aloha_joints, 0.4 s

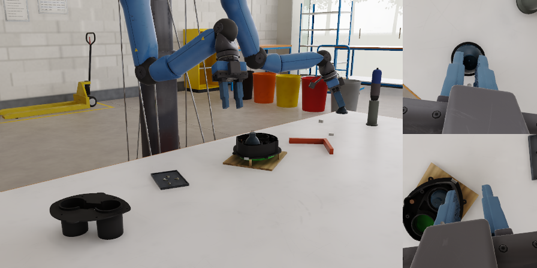R joints -20 2 118 -18 -103 33, 484 -140 191, 35 -19 -92, -35 -93 6, 32. L joints 64 15 79 12 -72 -30, 352 678 74, 34 25 -91, 59 -81 0, 18. Torso joints 725. Base. Camera 1272 -910 389, -75 62 -25, 64 77 -1
[1.120, 0.265, 1.385, 0.210, -1.264, -0.517, 0.19, -0.350, 0.041, 2.059, -0.323, -1.801, 0.579, 0.34, 0.725, 0.000, 0.000, 0.000]

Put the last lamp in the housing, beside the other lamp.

[1.011, 0.087, 1.685, 0.186, -1.374, -0.440, 0.00, -0.256, 0.033, 2.119, -0.302, -1.829, 0.486, 0.34, 0.725, 0.000, 0.000, 0.000]
